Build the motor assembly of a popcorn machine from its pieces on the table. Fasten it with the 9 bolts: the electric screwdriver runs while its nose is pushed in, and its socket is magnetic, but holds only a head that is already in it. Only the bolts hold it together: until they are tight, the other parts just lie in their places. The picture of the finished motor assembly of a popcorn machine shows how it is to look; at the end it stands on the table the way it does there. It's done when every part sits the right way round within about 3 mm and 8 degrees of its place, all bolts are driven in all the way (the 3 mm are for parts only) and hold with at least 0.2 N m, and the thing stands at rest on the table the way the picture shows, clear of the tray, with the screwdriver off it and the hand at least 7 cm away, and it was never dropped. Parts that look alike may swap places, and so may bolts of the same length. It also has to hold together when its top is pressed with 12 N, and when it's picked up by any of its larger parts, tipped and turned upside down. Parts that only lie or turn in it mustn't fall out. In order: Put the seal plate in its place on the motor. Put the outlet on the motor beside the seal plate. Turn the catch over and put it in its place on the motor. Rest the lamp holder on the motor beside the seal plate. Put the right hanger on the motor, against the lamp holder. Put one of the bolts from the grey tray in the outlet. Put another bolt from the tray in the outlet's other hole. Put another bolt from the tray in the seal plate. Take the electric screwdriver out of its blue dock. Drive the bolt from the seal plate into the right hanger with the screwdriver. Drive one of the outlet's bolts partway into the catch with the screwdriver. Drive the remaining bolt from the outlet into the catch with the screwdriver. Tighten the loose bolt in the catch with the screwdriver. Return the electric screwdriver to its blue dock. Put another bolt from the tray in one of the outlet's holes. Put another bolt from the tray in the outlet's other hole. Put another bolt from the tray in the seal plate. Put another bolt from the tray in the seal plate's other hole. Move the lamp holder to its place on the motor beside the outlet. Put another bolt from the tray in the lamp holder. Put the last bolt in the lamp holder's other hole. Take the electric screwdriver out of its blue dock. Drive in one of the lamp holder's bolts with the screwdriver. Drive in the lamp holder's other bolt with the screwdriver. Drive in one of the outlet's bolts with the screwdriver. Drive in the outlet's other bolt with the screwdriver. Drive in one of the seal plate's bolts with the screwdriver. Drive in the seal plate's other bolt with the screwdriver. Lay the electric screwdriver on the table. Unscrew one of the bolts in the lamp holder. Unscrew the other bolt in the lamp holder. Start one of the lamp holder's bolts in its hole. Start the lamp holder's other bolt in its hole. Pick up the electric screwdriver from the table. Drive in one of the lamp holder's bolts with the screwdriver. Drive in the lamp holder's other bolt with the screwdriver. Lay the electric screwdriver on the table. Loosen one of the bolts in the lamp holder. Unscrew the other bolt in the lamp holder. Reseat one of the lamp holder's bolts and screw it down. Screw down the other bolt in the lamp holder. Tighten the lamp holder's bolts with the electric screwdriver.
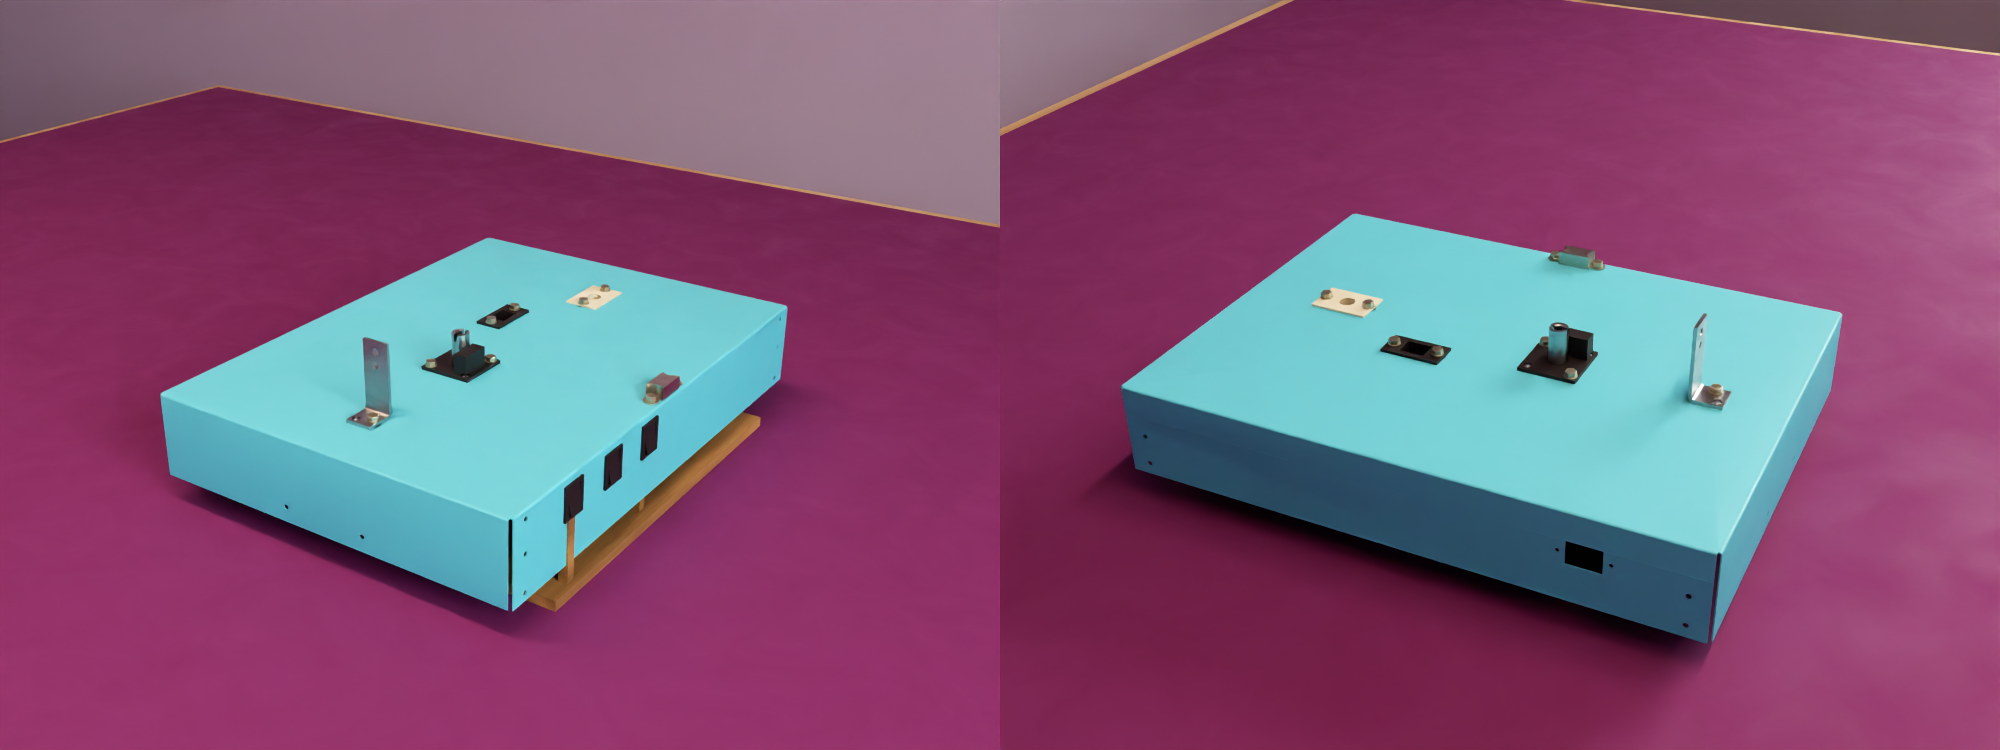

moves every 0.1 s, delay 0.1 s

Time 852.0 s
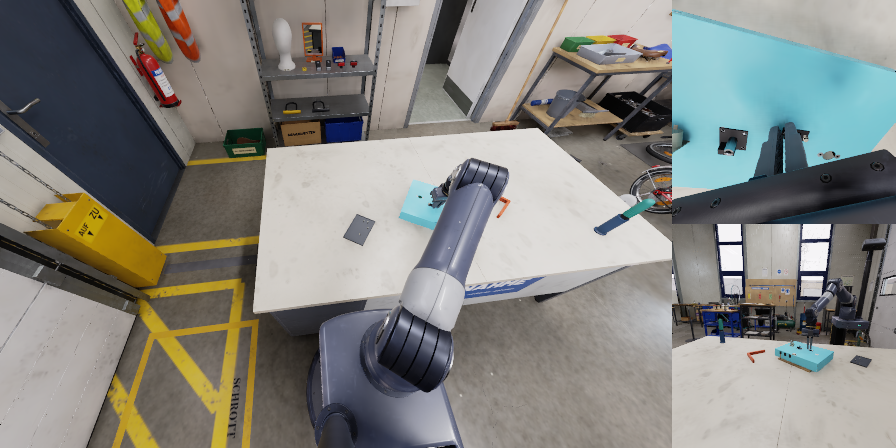C554 R613698416498597522400500492006e579592342 E494554

hold
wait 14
R500500499
R499501500
R499501501
R498501501
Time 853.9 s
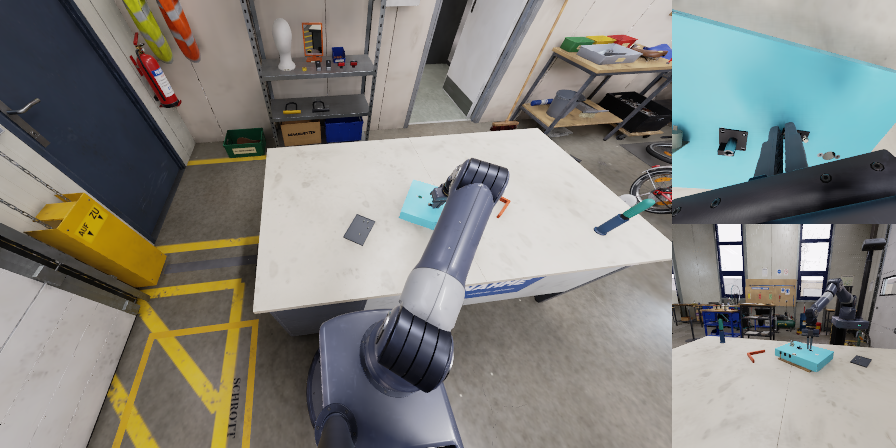C554 R613698416498597522400500492006e579592343 E494554

R498501500
R498501499
R499501499
R500500498
hold
R501500499
hold
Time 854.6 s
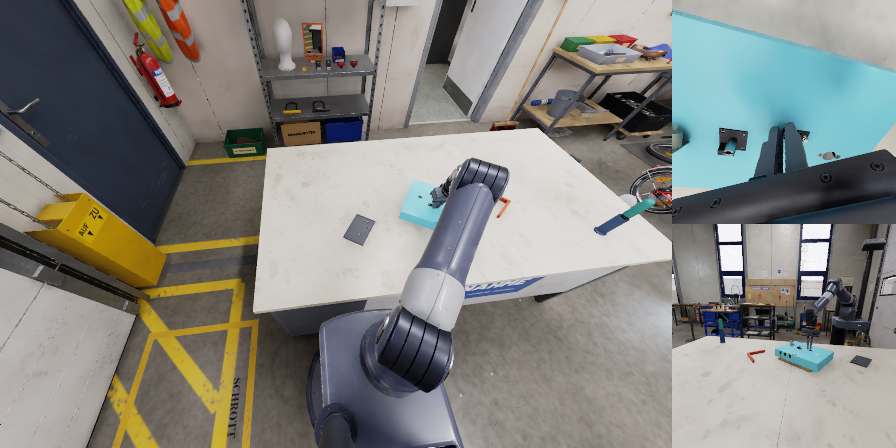C554 R613698416498597523400500492006e579592342 E494554

R500500501
hold
hold
R499500501
hold
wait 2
